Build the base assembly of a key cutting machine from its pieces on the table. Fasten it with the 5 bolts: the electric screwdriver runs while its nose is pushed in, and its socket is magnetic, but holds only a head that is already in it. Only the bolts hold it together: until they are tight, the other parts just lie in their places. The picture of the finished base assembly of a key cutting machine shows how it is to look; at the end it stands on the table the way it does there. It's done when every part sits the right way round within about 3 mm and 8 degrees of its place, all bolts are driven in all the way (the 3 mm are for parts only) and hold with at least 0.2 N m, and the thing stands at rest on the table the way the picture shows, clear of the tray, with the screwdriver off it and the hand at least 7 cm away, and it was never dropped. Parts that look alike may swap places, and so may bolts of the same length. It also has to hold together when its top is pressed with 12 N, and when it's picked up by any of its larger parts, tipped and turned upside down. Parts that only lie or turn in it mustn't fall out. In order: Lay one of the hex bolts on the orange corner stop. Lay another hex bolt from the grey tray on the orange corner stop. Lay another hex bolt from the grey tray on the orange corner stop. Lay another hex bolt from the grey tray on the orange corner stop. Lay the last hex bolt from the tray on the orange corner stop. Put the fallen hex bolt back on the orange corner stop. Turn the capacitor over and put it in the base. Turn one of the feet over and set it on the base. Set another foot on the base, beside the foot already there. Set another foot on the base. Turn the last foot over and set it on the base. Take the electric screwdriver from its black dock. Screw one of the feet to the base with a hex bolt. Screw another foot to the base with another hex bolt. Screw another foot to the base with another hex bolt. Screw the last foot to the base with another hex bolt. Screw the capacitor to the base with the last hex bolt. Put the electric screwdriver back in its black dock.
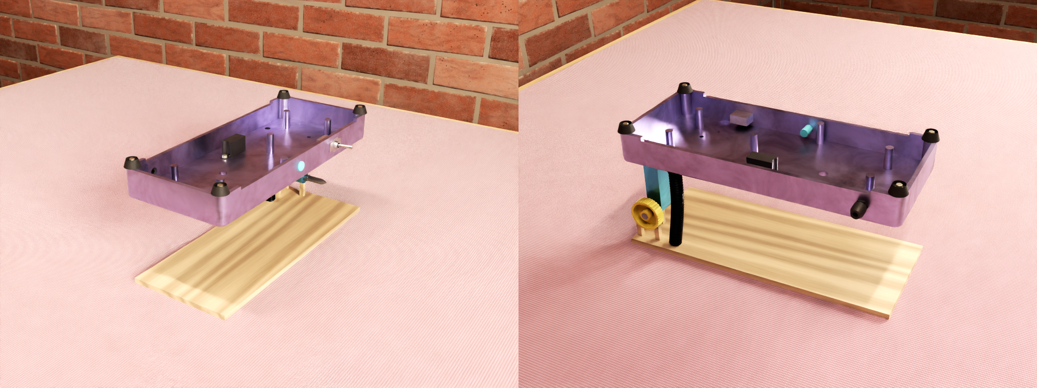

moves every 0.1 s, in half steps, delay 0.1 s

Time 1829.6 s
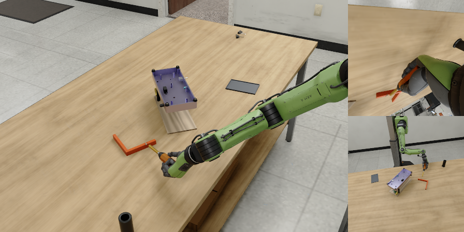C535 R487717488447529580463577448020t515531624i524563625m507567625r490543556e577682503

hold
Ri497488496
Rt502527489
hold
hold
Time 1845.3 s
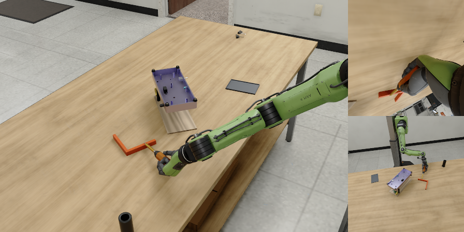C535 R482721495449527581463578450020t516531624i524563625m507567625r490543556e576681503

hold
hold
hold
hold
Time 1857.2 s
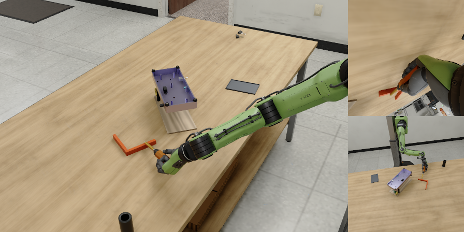C535 R482719496449527582459576449020t515531624i524564625m507568625r490543556e576680505

R503490497499502502500
R501488496499500502500
R504488495
R508490490
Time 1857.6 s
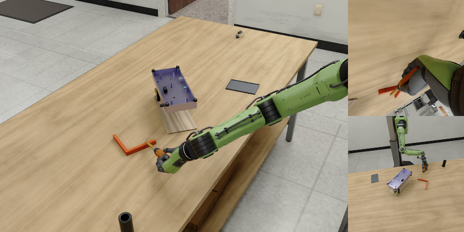C535 R482717495449527582458575449020t515531624i524564625m507568625r490543556e576679505

R509492486501500498500
R509494486501500496500
R507494486501498496500
R507492486501498496500
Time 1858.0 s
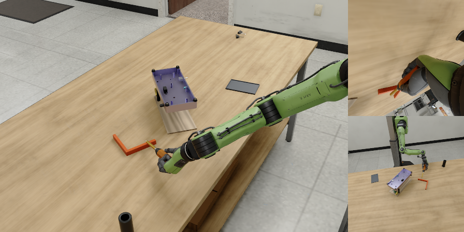C535 R484716493449527582459576449020t515531624i524564625m507568625r490543556e576680505

R508492490501500496500
hold
hold
hold
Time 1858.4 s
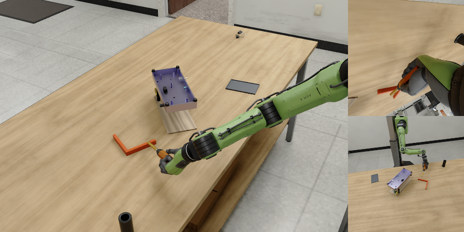C535 R485715491449528582461577450020t515531624i524564625m507568625r490543556e576681503

hold
hold
hold
Rm499480491
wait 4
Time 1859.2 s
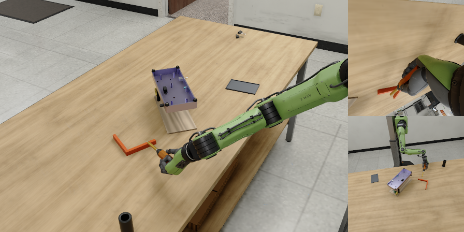C535 R485715491450528582461577450020t515531624i524564625m507568625r490543556e576681503

hold
hold
hold
hold
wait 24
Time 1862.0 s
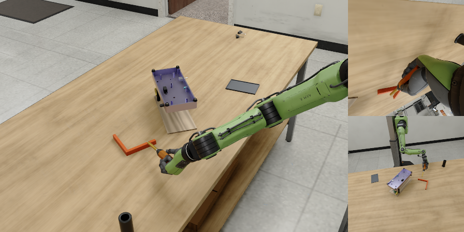C535 R485715491450528582461577450020t515531624i524564625m507568625r490543556e576681503

hold
hold
hold
hold
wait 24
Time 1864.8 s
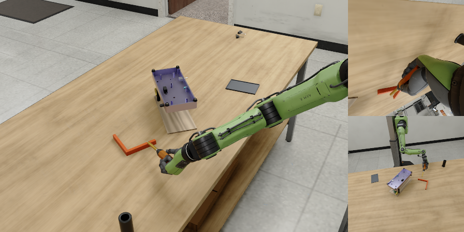C535 R485715491450528582461577450020t515531624i524564625m507568625r490543556e576681503

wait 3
Rm498480491
hold
Rt501527489
Ri499489496
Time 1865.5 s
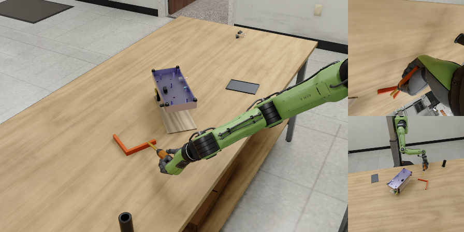C535 R485715491450528582461577450019t516531624i524564625m505567625r490543556e576681503

Rm501481492
hold
Ri498490497
hold
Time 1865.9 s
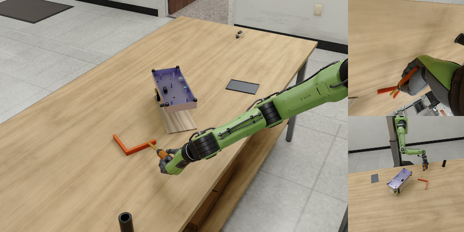C535 R485715491450528582461577450019t516531624i525563625m506567625r490543556e576681503

Rm499480491
hold
hold
hold
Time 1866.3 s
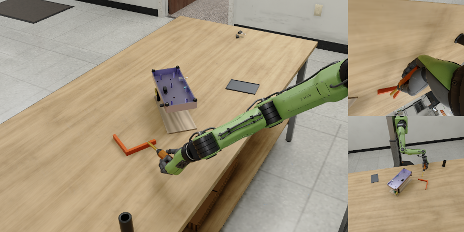C535 R485715491450528582461577450019t516531624i525564625m506567625r490543556e576681503

hold
hold
hold
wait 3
Rt500526489
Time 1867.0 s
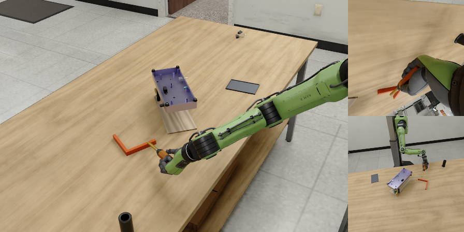C535 R485715491450528582461577450019t516531624i525564625m506567625r490543556e576681503

hold
hold
hold
hold
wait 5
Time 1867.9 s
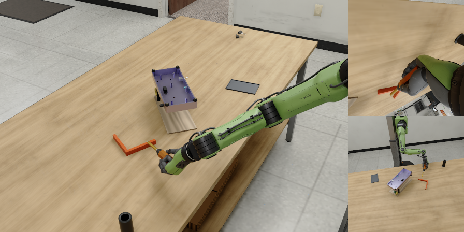C535 R485715491450528582461577450019t515531624i525564625m506567625r490543556e576681503

Ri498489496
hold
hold
Ri498490497
hold
